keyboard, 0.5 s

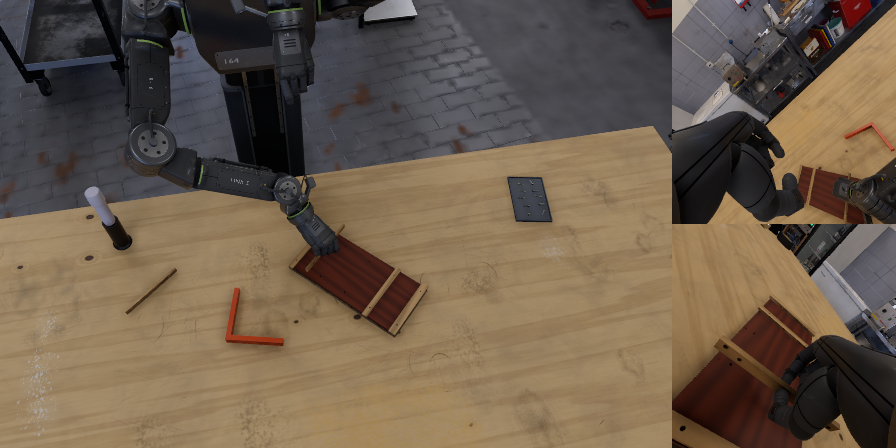R -16 1144 677, 7 100 -5, 77 -8 -64, 0, tips 15 32 90, 16 45 92, 5 38 54, -8 36 48, -18 35 44. L -81 691 732, 0 100 0, -19 0 98, 11, tips 14 -23 90, 14 -56 92, 5 -36 62, -9 -34 55, -18 -33 50. Base. Camera 1200, 1 84 55, 100 -1 0

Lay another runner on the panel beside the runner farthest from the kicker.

R> d17 f26 s10
